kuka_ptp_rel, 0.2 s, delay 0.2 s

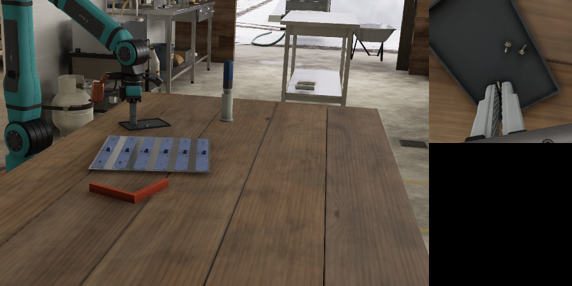R joints 30 -6 126 0 60 140, 475 -241 18, 0 0 -100, 17 -99 0, 6. Base. Camera 667 -2103 502, 4 96 -29, 100 -3 3

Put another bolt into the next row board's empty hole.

PTP_REL {A1 0.81, A2 1.67, A3 -2.36, A4 -1.80, A5 2.76, A6 -2.53}
GRIP(0.0)
